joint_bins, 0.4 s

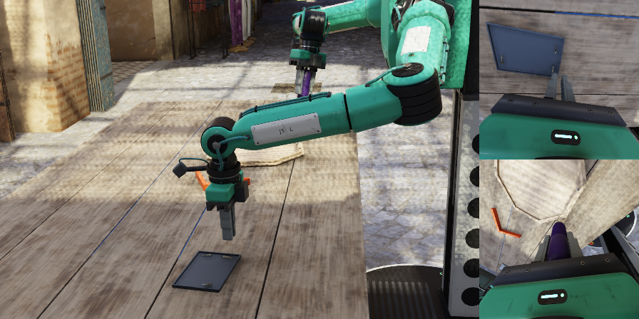R joints 76 38 -83 138 -108 87 -36, 382 -72 206, 14 19 -97, -69 -68 -24, 33. L joints 26 75 -36 81 80 -79 172, 498 644 57, -1 -4 -100, -14 -99 4, 9. Torso joints 642. Base. Camera 268 1773 589, 17 -94 -31, -99 -16 -5

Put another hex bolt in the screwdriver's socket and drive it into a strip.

129 128 125 128 126 125 128 54 86 98 200 121 86 106 127 22 131 128 128 128
